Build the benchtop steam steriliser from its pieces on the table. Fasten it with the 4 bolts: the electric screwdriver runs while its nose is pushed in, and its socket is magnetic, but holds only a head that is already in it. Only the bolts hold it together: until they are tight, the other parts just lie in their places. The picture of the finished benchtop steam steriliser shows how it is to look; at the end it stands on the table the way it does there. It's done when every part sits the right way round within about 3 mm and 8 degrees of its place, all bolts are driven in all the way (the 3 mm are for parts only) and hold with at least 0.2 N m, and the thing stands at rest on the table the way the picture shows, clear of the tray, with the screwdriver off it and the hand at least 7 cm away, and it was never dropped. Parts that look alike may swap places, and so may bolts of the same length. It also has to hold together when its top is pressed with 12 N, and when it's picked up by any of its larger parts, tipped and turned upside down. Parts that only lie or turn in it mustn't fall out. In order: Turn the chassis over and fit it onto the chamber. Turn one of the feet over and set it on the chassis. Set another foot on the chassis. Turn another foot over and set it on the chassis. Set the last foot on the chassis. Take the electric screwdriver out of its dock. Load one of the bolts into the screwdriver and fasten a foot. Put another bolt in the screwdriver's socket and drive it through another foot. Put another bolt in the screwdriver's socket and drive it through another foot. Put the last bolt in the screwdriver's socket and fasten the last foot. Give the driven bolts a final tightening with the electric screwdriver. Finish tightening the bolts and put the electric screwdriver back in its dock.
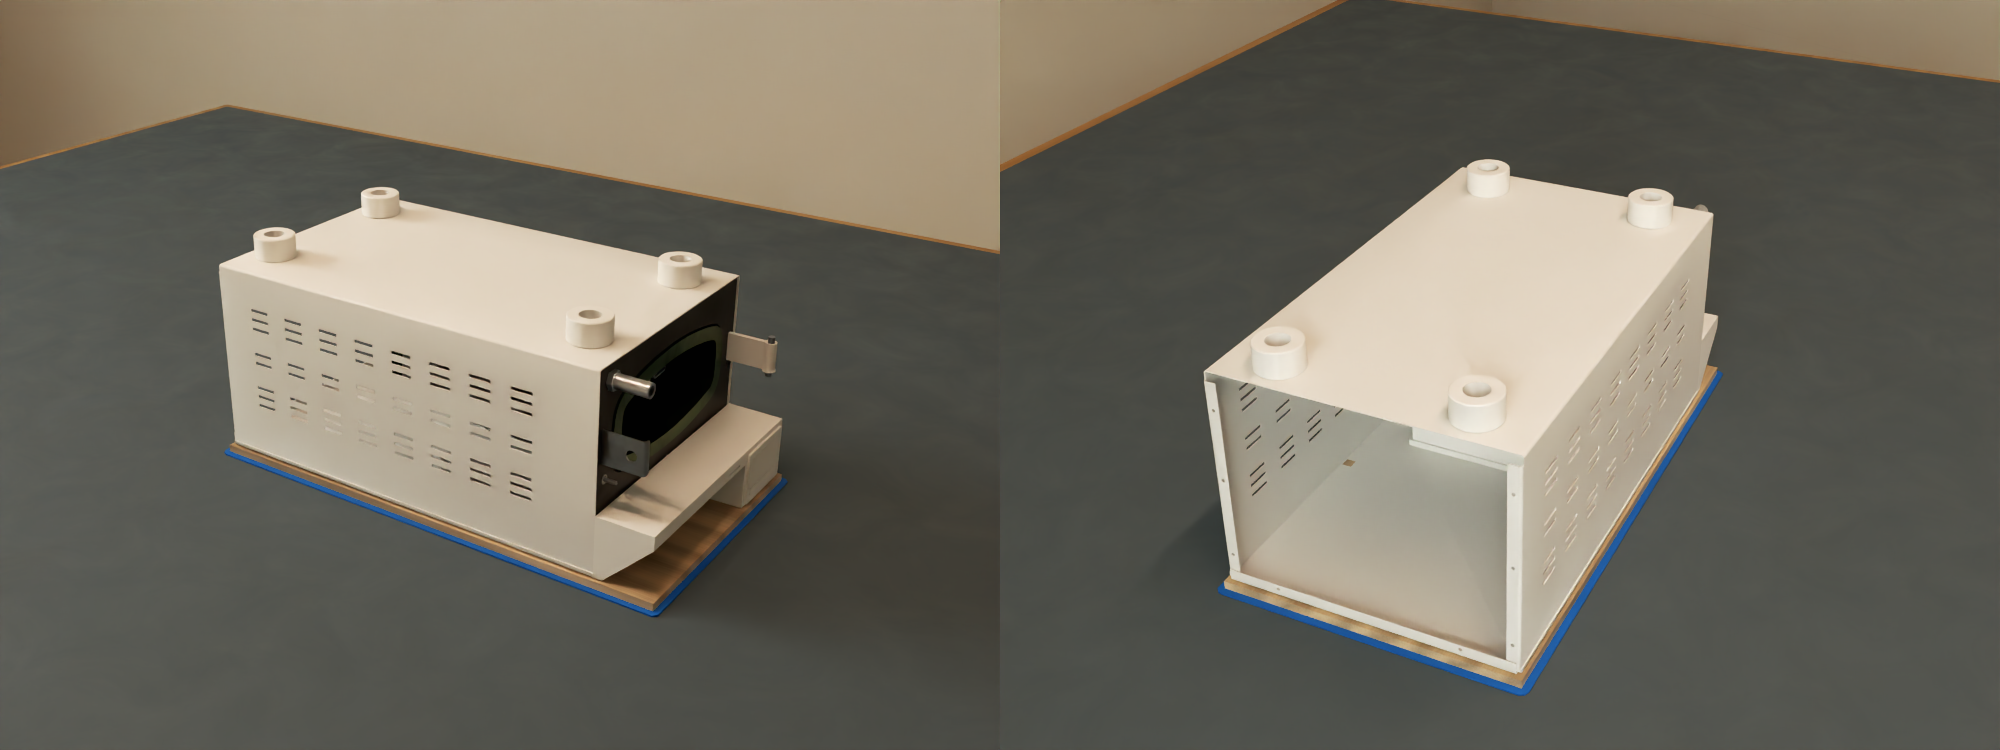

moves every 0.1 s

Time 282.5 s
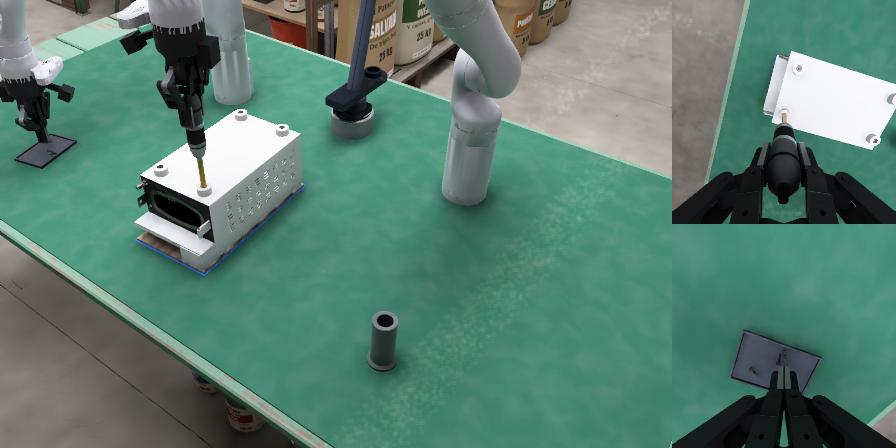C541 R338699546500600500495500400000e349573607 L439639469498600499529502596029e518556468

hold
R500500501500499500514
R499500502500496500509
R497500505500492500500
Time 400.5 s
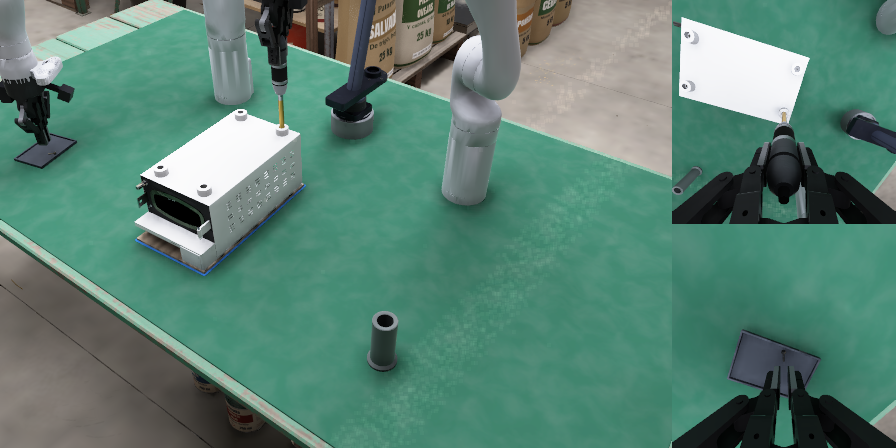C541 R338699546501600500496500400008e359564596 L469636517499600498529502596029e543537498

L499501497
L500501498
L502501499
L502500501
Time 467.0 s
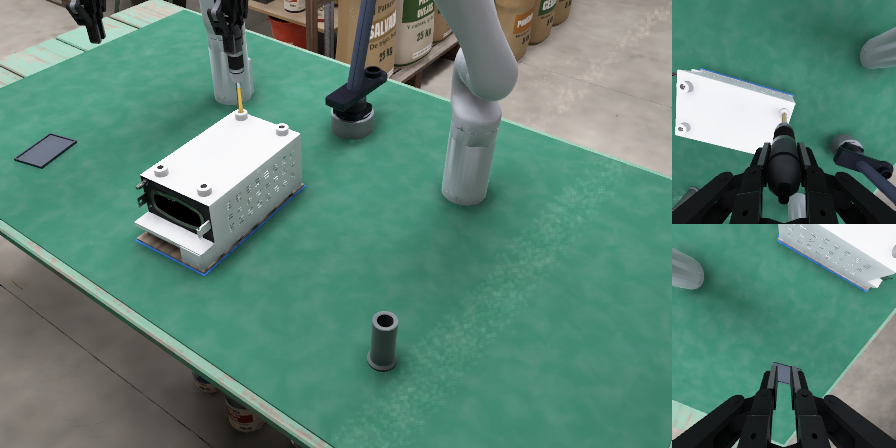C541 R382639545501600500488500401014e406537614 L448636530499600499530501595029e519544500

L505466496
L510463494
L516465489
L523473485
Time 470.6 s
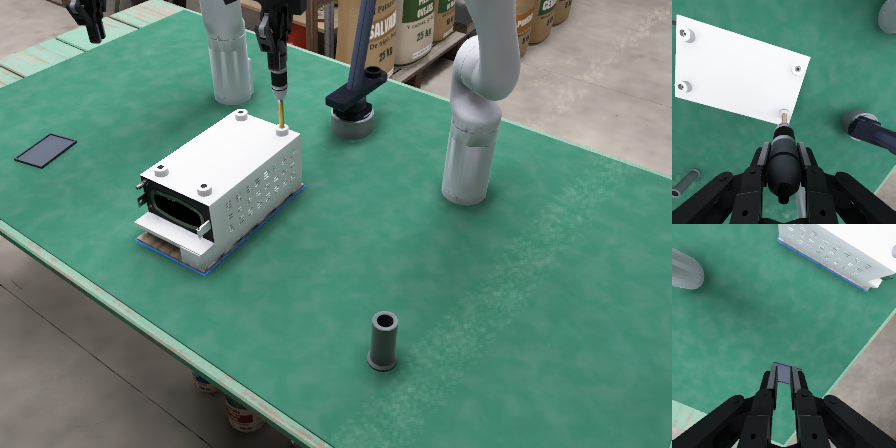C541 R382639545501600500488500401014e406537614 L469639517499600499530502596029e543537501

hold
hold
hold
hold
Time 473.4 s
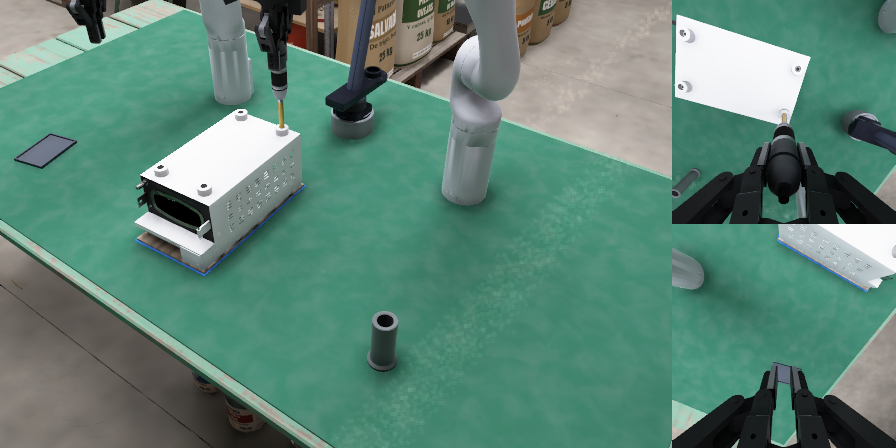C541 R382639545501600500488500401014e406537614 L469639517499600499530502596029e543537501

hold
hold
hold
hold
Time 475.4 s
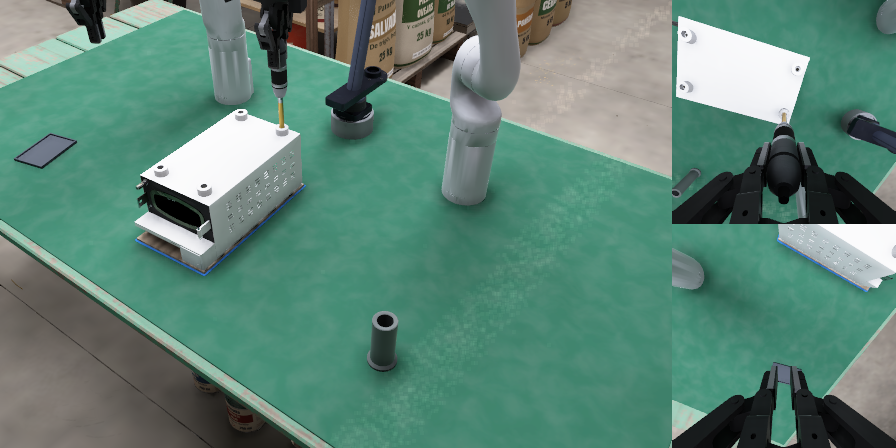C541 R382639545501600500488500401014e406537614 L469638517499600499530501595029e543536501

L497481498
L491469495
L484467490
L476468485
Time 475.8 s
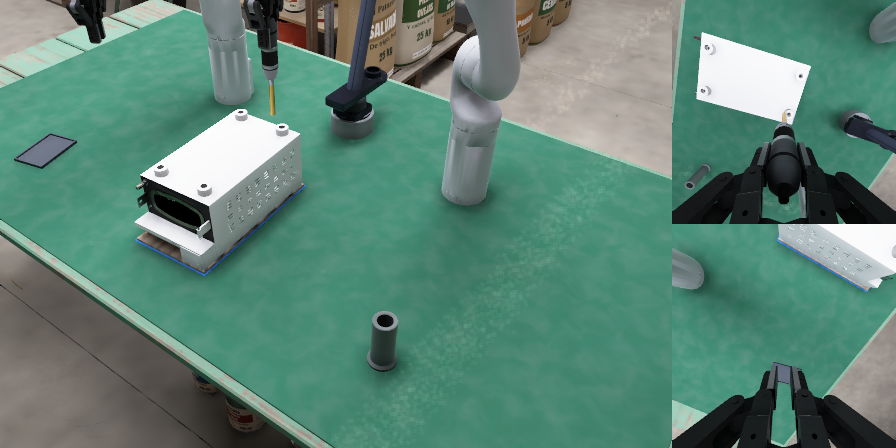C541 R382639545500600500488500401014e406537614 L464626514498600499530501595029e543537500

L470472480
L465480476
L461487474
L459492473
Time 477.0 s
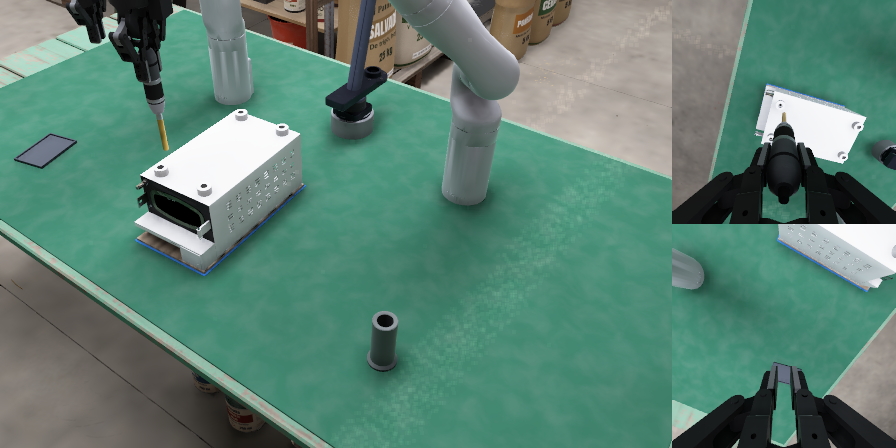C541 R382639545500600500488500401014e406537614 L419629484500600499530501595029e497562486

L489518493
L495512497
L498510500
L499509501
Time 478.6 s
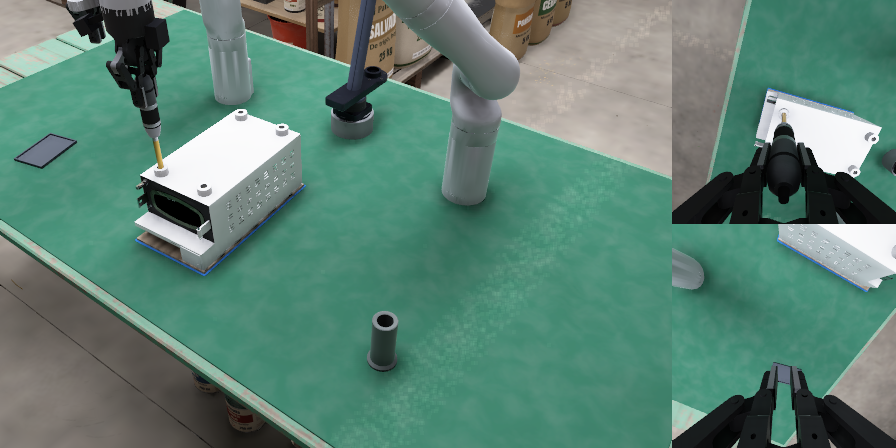C541 R382639545501600500488500401014e406537614 L417638483499600499530501595029e496564484

hold
hold
hold
hold
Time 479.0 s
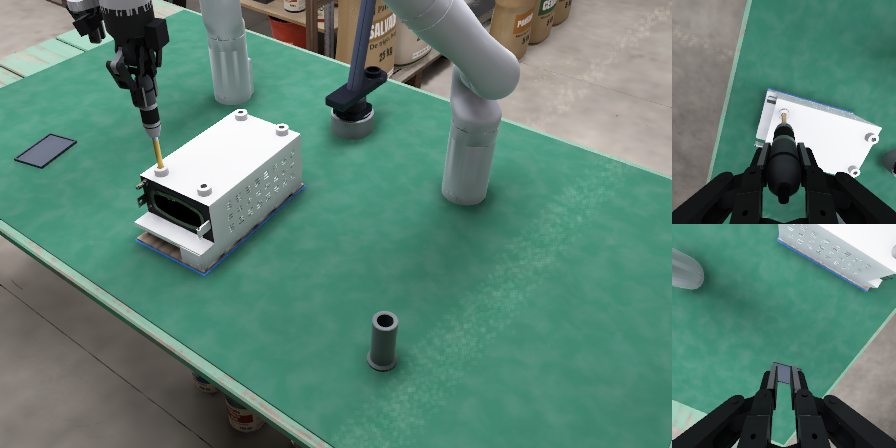C541 R382639545501600500488500401014e406537614 L417638483498600499530501595029e495564483

hold
hold
hold
hold
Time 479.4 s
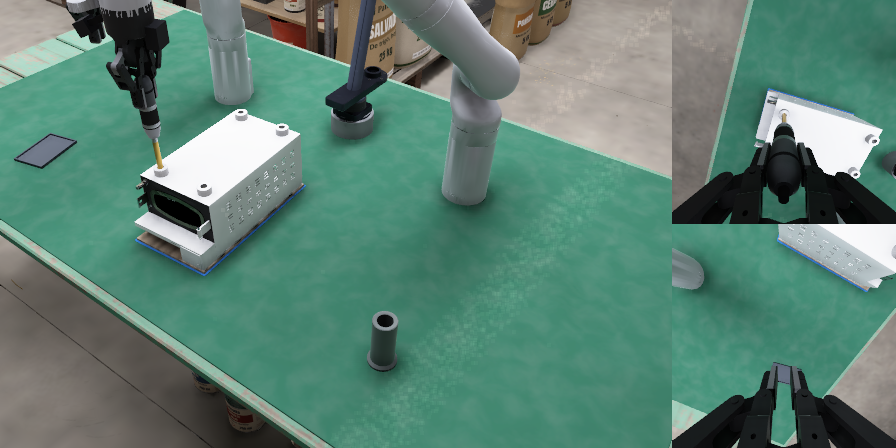C541 R382639545501600500488500401014e406537614 L417639483498600499529501596029e496564483

hold
hold
hold
hold
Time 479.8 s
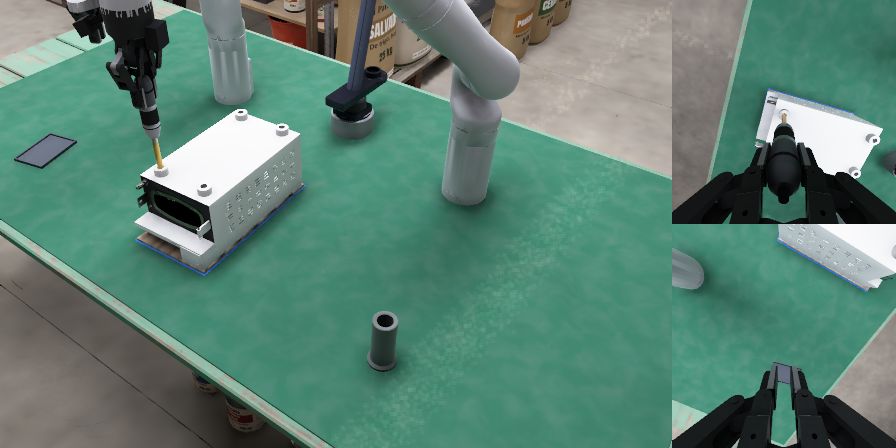C541 R382639545501600500488500401014e406537614 L417639483498600499530501595029e496564483

hold
hold
hold
hold
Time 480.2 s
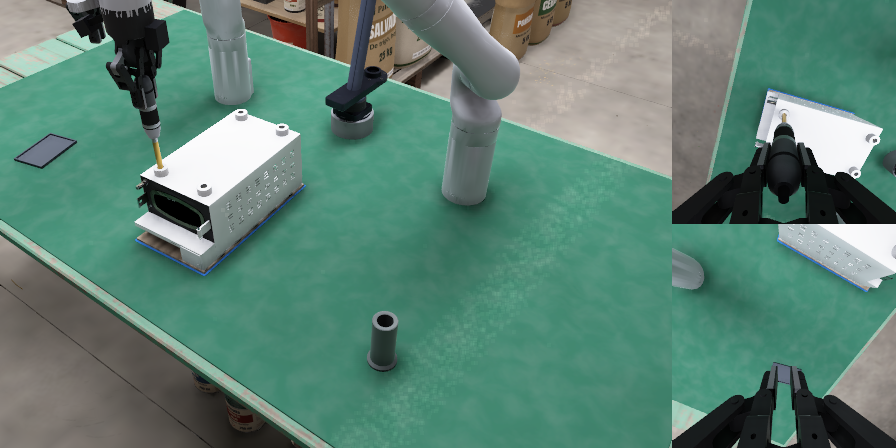C541 R382639545501600500488500401014e406537614 L417639483498600499530501595029e496564483

hold
hold
hold
hold
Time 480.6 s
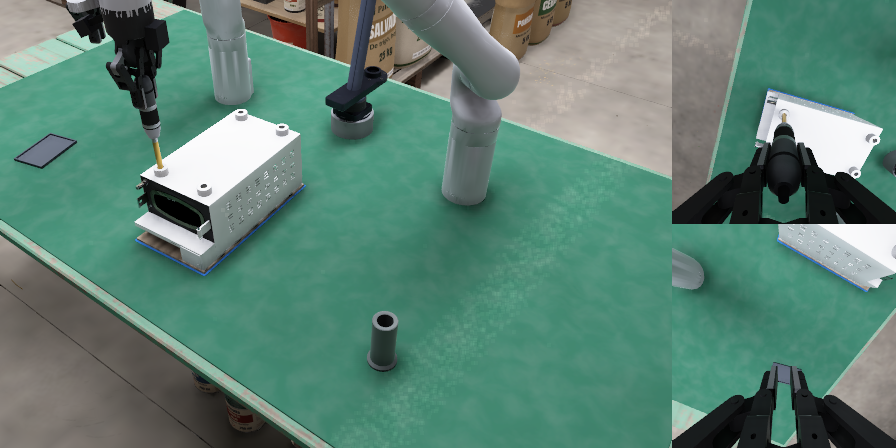C541 R382639545501600500488500401014e406537614 L417639483498600499530501595029e496564483

hold
hold
hold
hold
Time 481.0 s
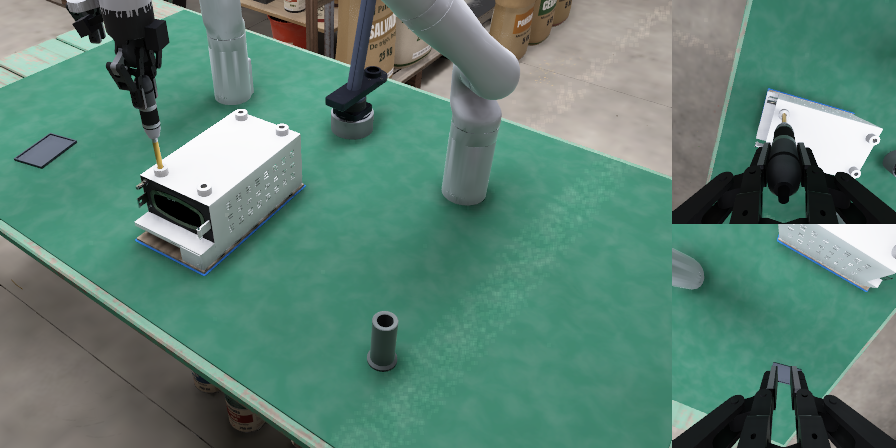C541 R382639545501600500488500401014e406537614 L417639483498600499530501595029e496564483

hold
hold
hold
hold
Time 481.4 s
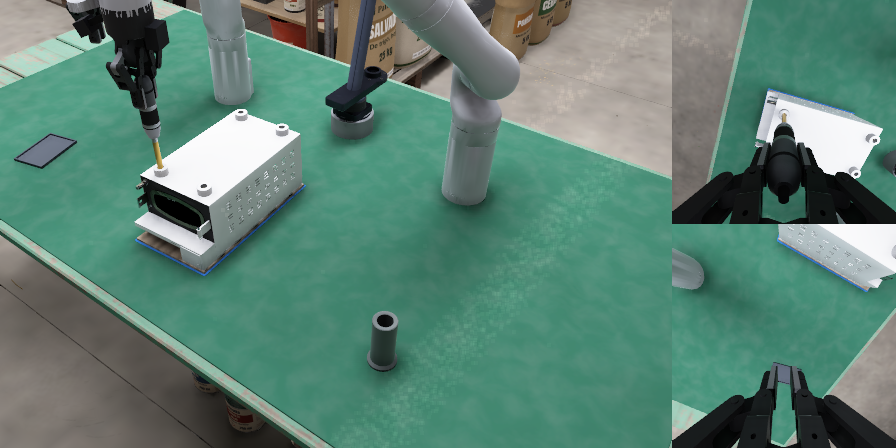C541 R382639545501600500488500401014e406537614 L417639483498600499530501595029e496564483

hold
hold
hold
hold
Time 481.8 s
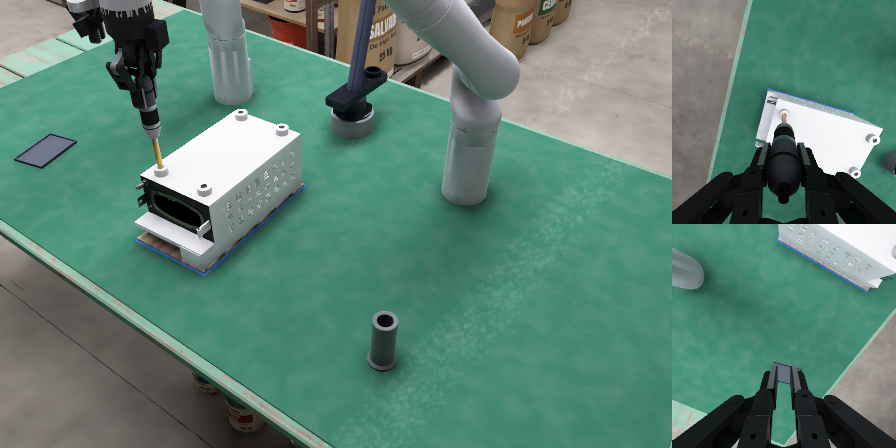C541 R382639545501600500488500401014e406537614 L417639483498600499530501595029e496564483

hold
hold
hold
hold
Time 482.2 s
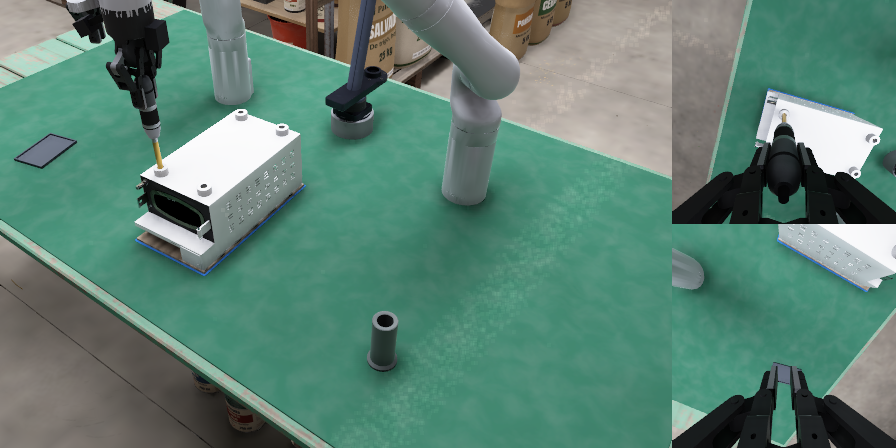C541 R382639545501600500488500401014e406537614 L417639483498600499530501595029e496564483

hold
hold
L500505499
L501502499
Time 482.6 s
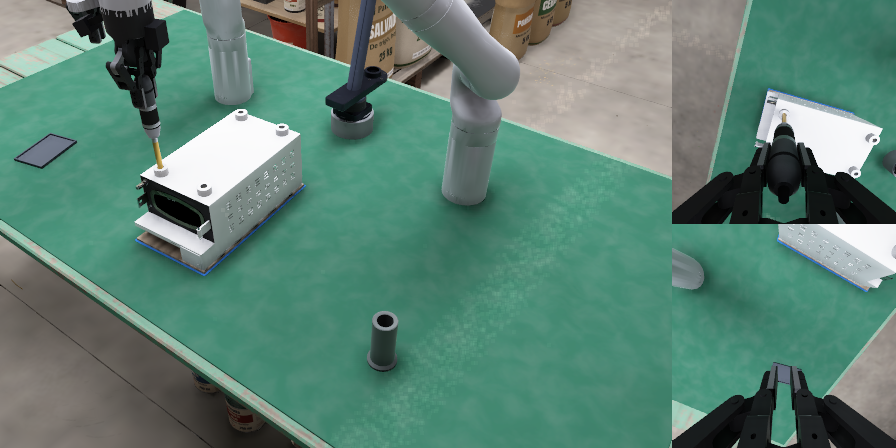C541 R382639545501600500488500401014e406537614 L417638483498600499530501595029e496564483

L501496499
L501489498
L505481495
L512471492
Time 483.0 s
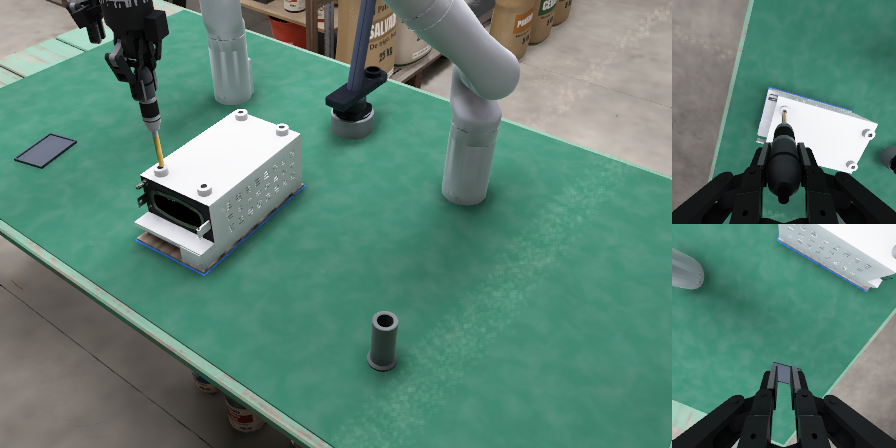C541 R382639545501600500488500401014e406537614 L418633481499600499530501595029e496564483

L521475486
L529483481
L534494478
L534503479
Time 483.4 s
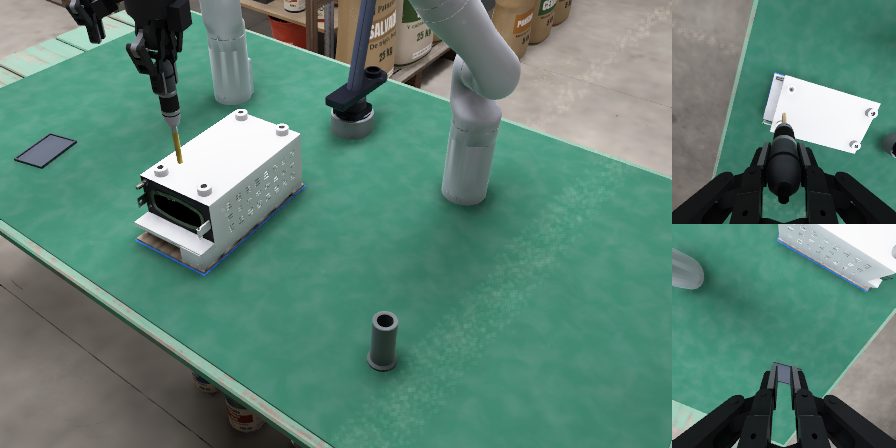C541 R382639545501600500488500401014e406537614 L430628474498600499530502595029e507556480

L529510483
L522512487
L513510493
L506508496
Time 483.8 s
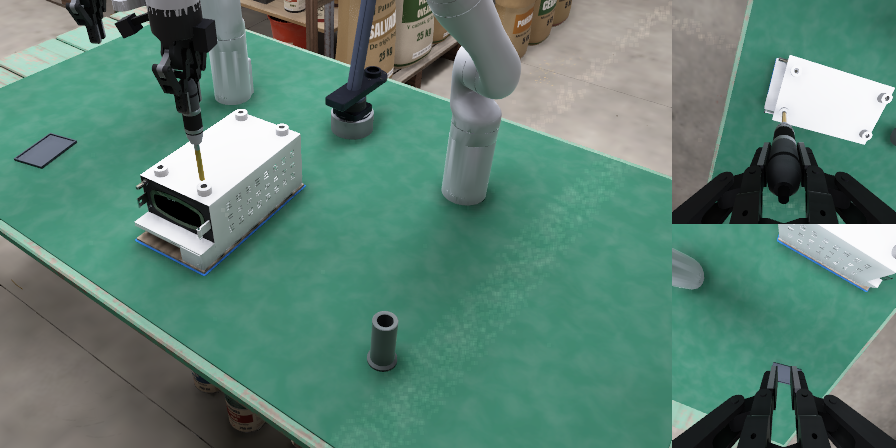C541 R382639545501600500488500401014e406537614 L438633469499600499530501595029e517552478

L502508498
L500510500
L500510500
L500508500
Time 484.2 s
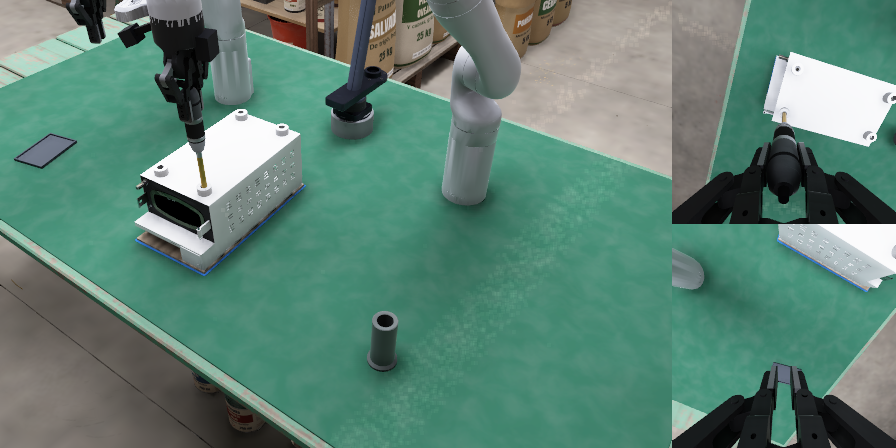C541 R382639545501600500488500401014e406537614 L438636469499600499530501595029e517552477

L500507500
L501504499
L500504500
L500505500
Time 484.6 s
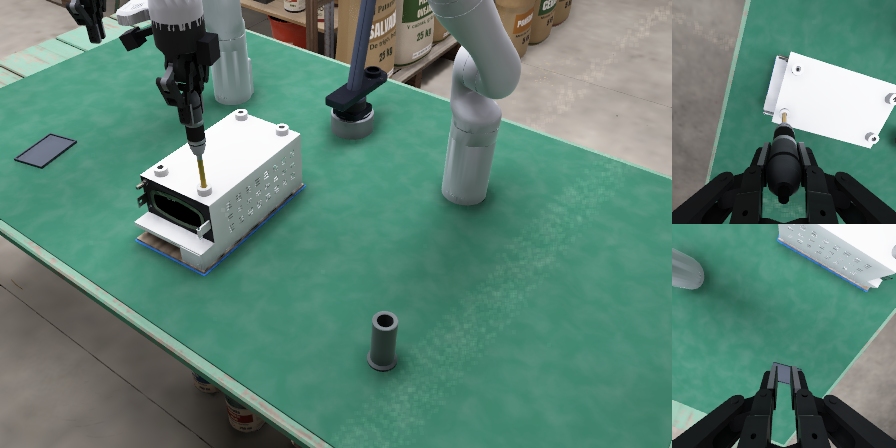C541 R382639545501600500488500401014e406537614 L439638469498600499530501595029e517552477

L500507500
L500509499
L500509499
hold
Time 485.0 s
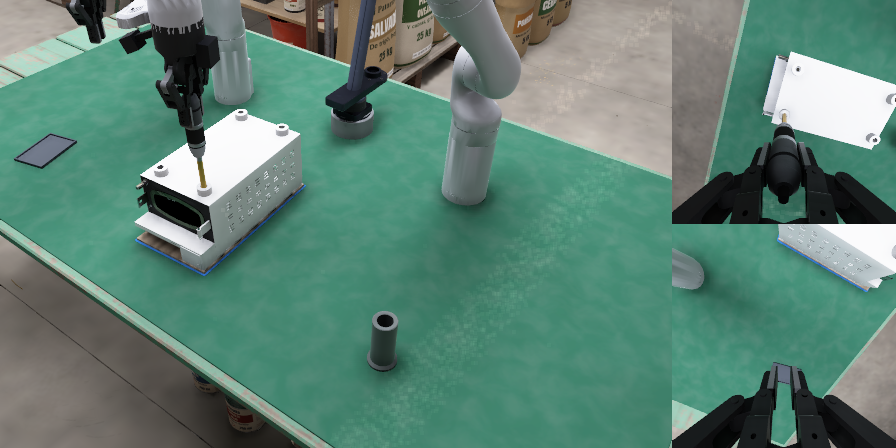C541 R382639545501600500488500401014e406537614 L438639469499600499530501595029e517552477

hold
hold
hold
hold
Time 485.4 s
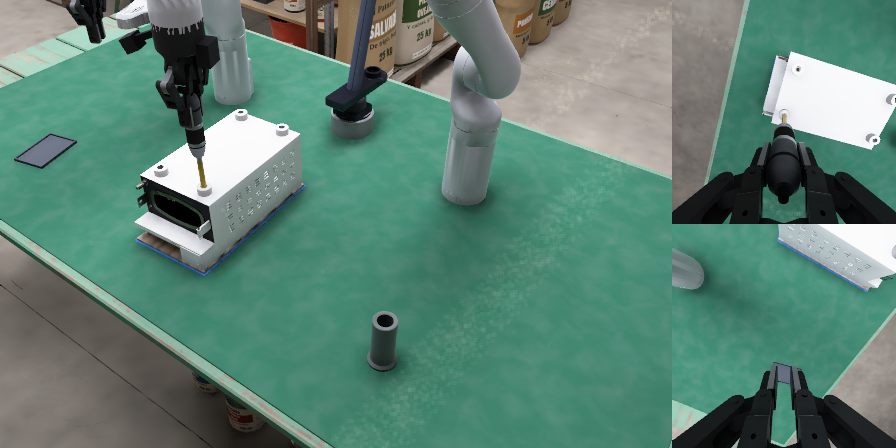C541 R382639545501600500488500401014e406537614 L438639469499600499530501595029e517552477

hold
hold
hold
hold
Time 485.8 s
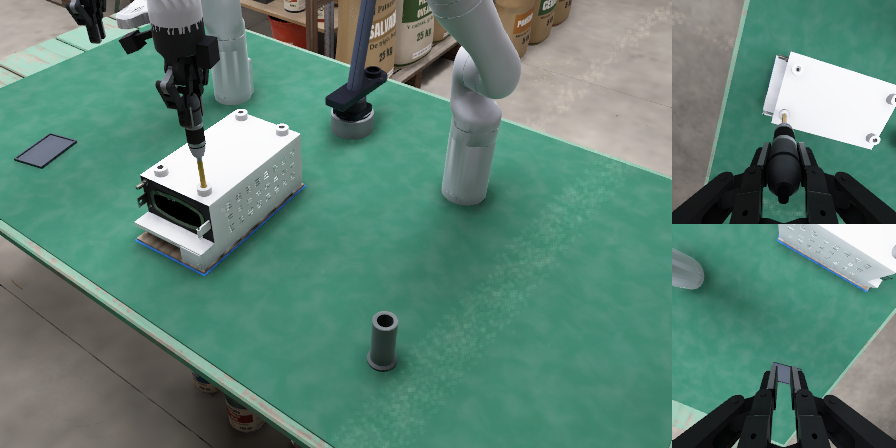C541 R382639545501600500488500401014e406537614 L438639469499600499530501595029e517552477

hold
hold
hold
hold
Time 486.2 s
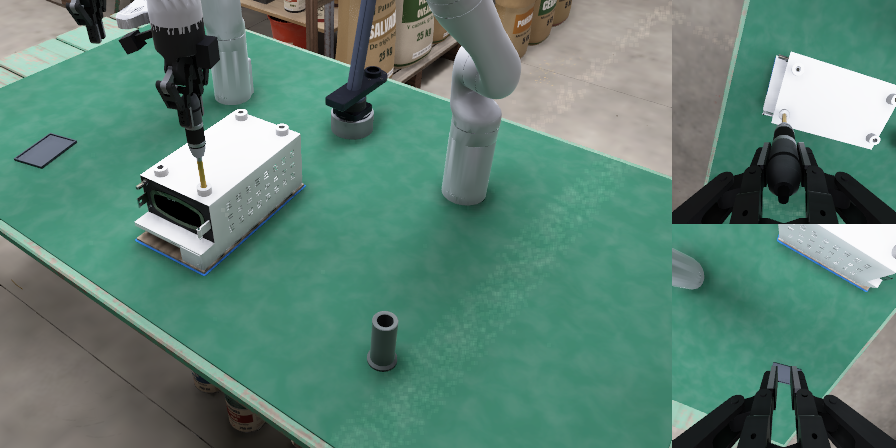C541 R382639545501600500488500401014e406537614 L438639469499600499530501595029e517552477

hold
hold
hold
hold
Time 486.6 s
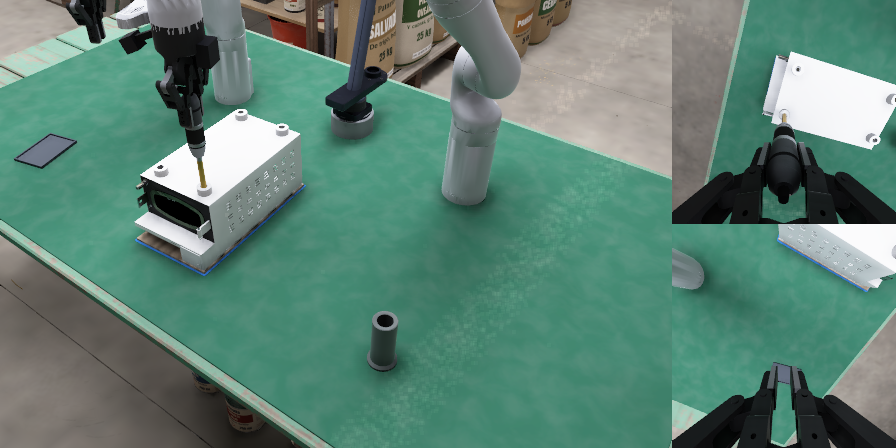C541 R382639545501600500488500401014e406537614 L438639469499600499530501595029e517552477

hold
hold
hold
hold
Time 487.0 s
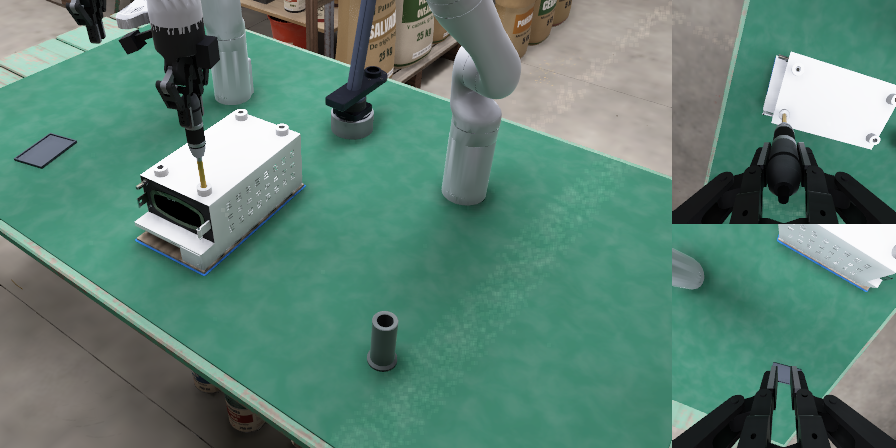C541 R382639545501600500488500401014e406537614 L438639469499600499530501595029e517552477

hold
hold
hold
hold
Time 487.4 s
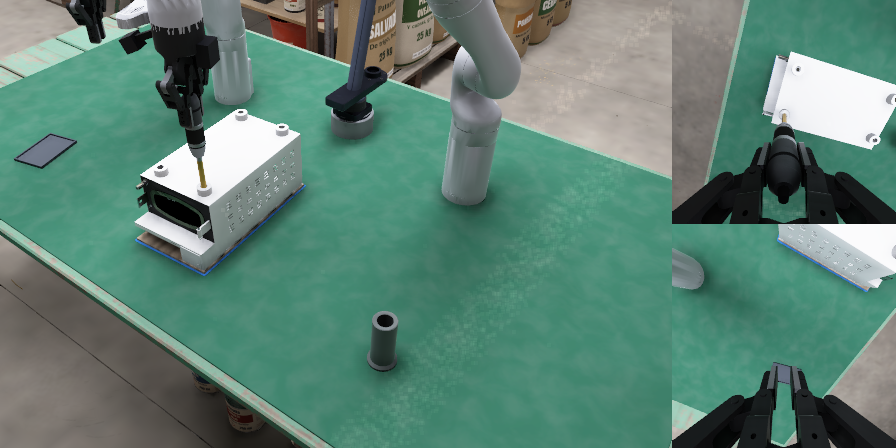C541 R382639545501600500488500401014e406537614 L438639469499600499530501595029e517552477

hold
hold
hold
hold
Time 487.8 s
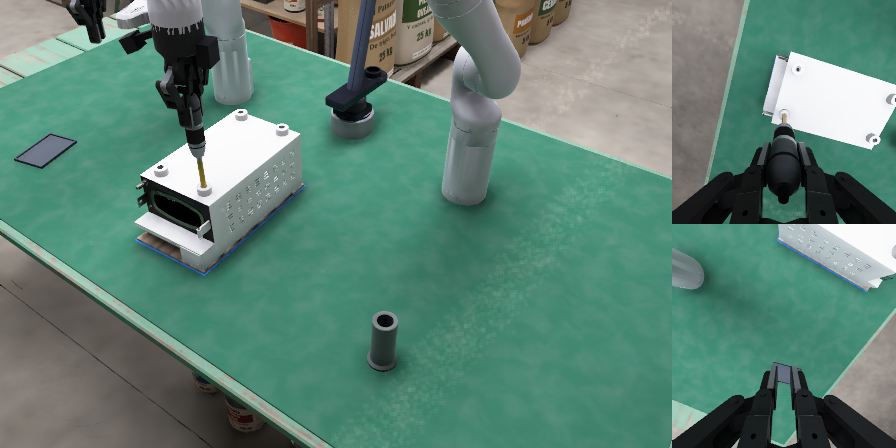C541 R382639545501600500488500401014e406537614 L438639469499600499530501595029e517552477

hold
hold
hold
hold
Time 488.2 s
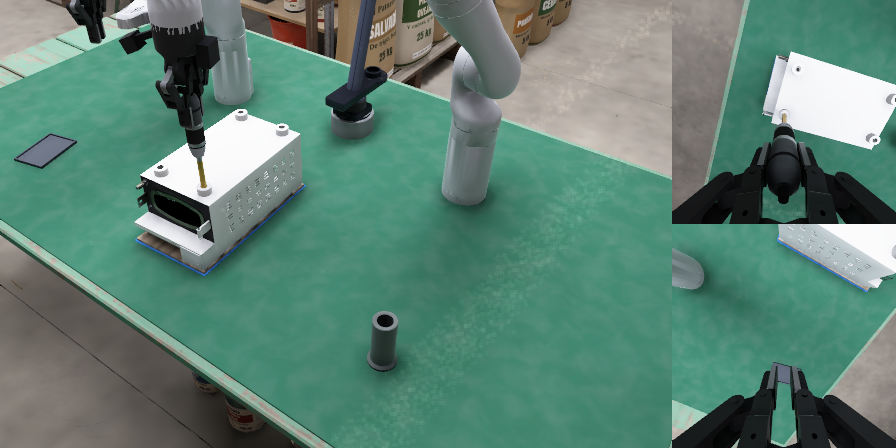C541 R382639545501600500488500401014e406537614 L438639469499600499530501595029e517552477

hold
hold
hold
hold
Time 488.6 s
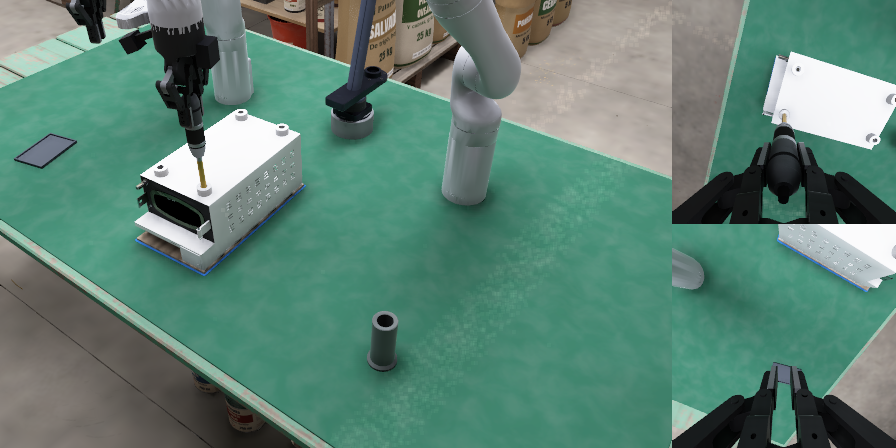C541 R382639545501600500488500401014e406537614 L438639469499600499530501595029e517552477

hold
hold
hold
hold
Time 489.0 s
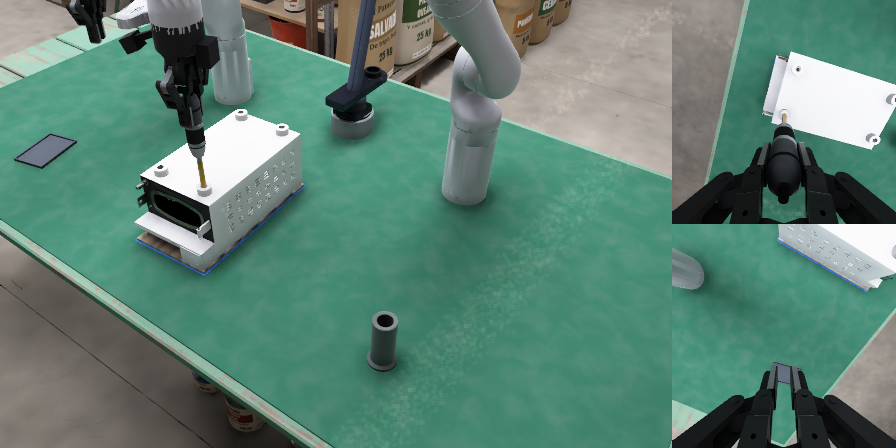C541 R382639545501600500488500401014e406537614 L438639469499600499530501595029e517552477

hold
hold
hold
hold
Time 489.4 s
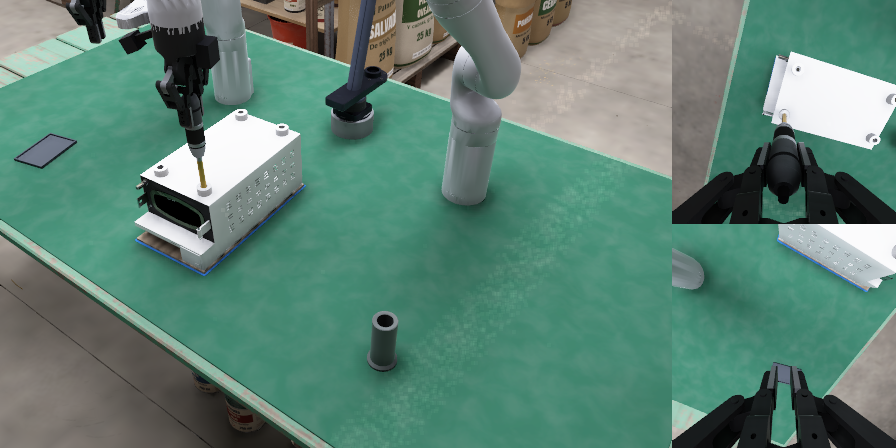C541 R382639545501600500488500401014e406537614 L438639469499600499530501595029e517552477

hold
hold
hold
hold
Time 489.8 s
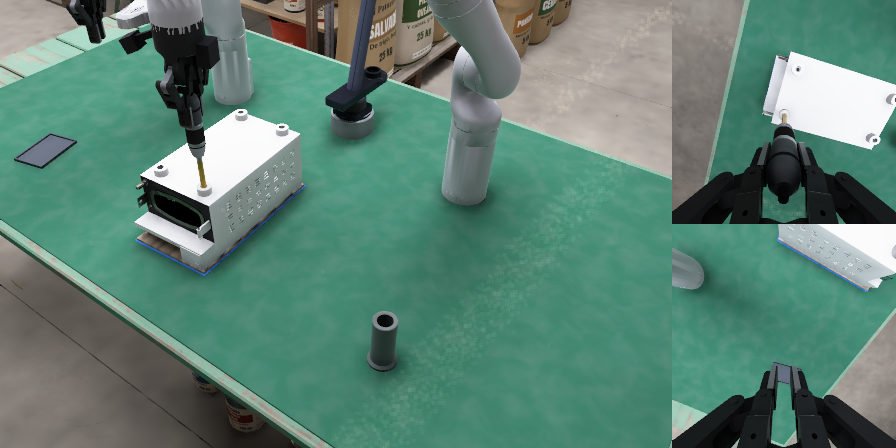C541 R382639545501600500488500401014e406537614 L438639469499600499530501595029e517552477

hold
hold
hold
L501503499
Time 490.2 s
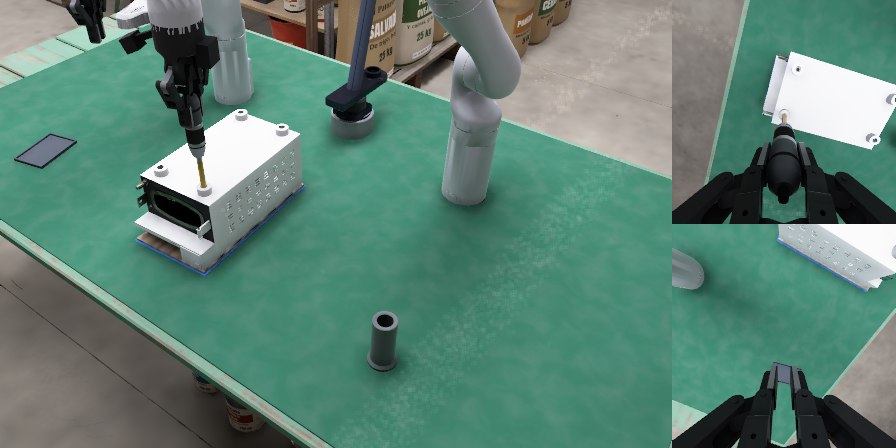C541 R382639545501600500488500401014e406537614 L438639469499600499530501595029e517552477

L501498499
L501490498500501499500
L502483497500503499500
L506469494499507500500
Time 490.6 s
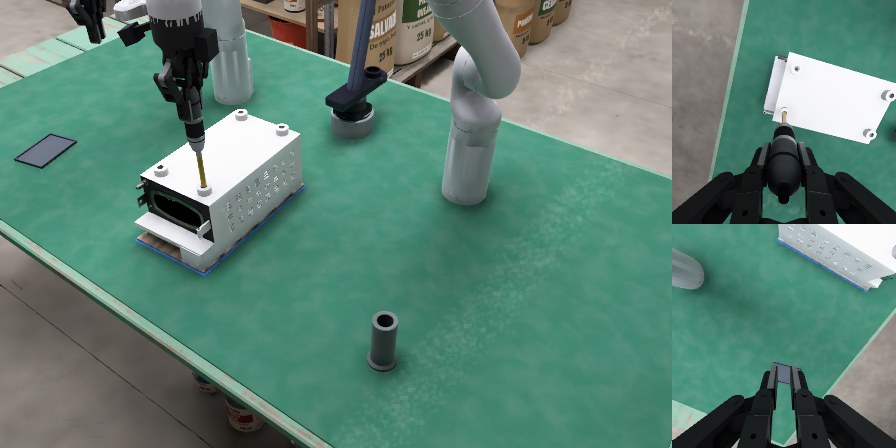C541 R382639545501600500488500401014e406537614 L439635468499600500532500595029e517552476

L512463490499511500500
L519461485500515500500
L525463479500517499500e519495491
L530467475500518500500
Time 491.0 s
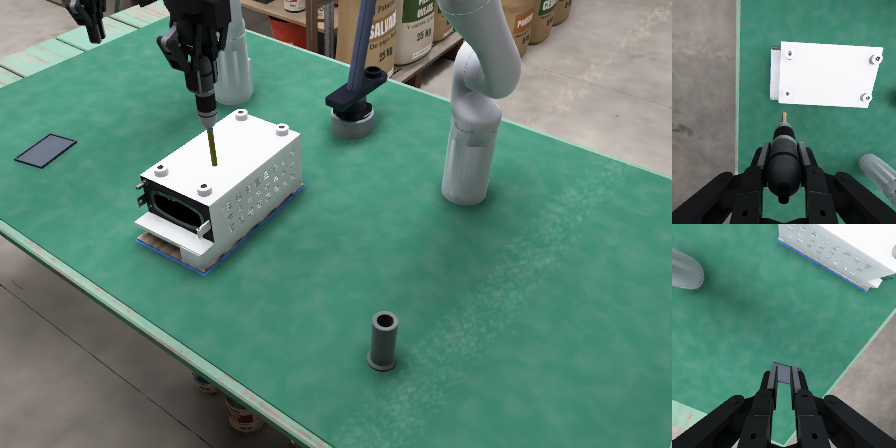C541 R382639545501600500488500401014e406537614 L447618461498600499553502585029e523549476

L532475472500518500500
L534482471500517500500
L535486472500517499500
L534491471500516499500
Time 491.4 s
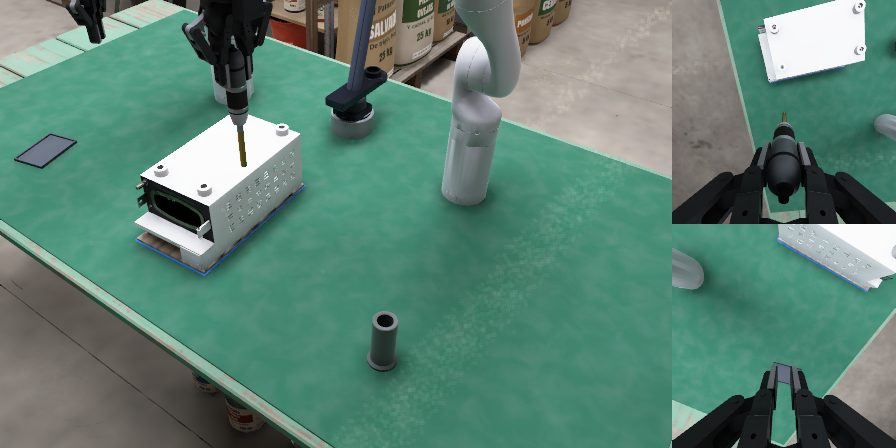C541 R382639545501600500488500401014e406537614 L460611450498600499571502570029e535546473

L534495471501516499500e525498490
L534498471501516500500
L535500471500517500500e527500488
L535502471500517499500e529504482
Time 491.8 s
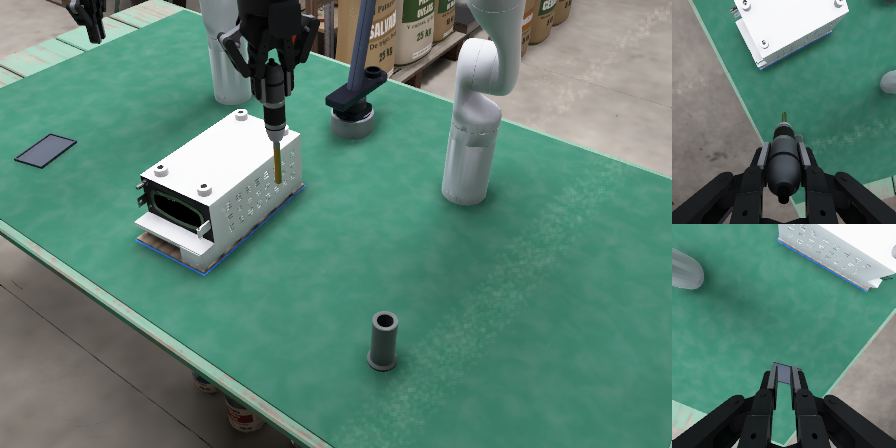C541 R382639545501600500488500401014e406537614 L476610437498600500588502548029e546545469

L537506470500517499500e530506479
L537509469500517499500
L537511470500517500500
L535513471500517500500
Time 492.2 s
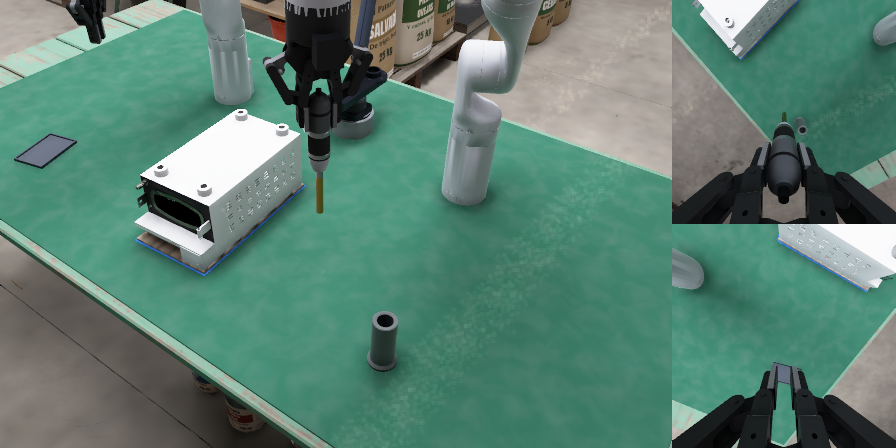C541 R382639545501600500488500401014e406537614 L492615424498600500597502525029e558547463

L536517470500517500500
L536521470500518499500
L534527471500519499500e526511483
L530533474500519500500
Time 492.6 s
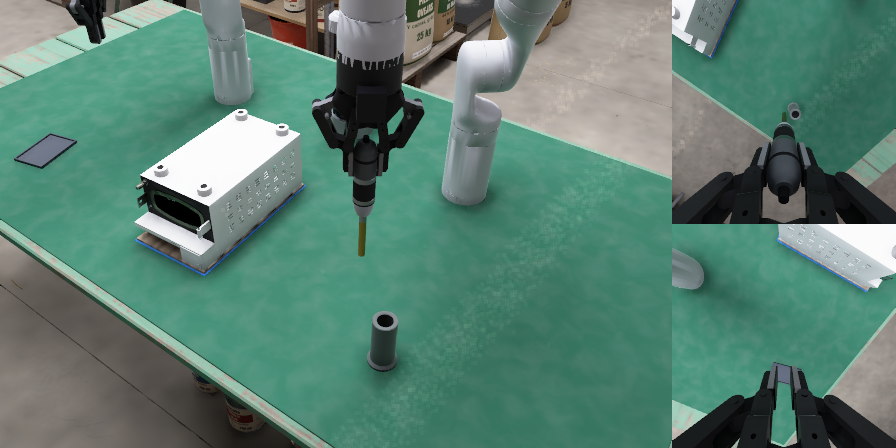C541 R382639545501600500488500401014e406537614 L506625412499600501600501497029e569550458

L525539479500518500500
L520544484500517500500
L513545490500515500500
L508545494500510500500
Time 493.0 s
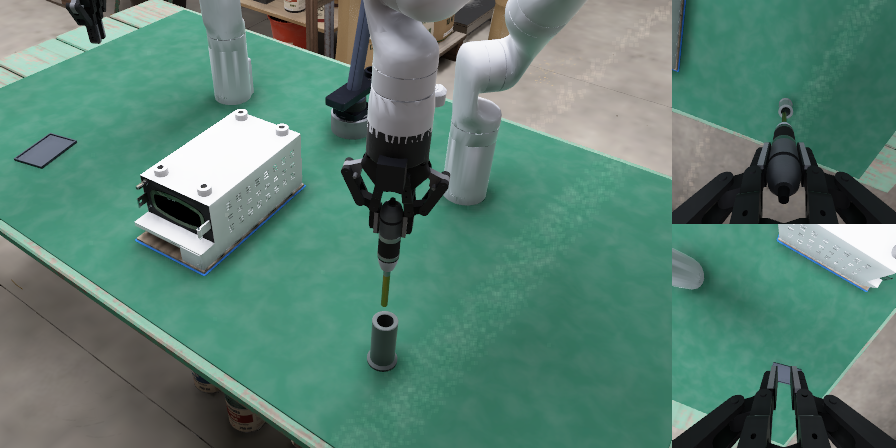C541 R382639545501600500488500401014e406537614 L514642406498600502597502476029e578556451

L503543497499506500500
L502541499
L501537500500501500500
L501534500
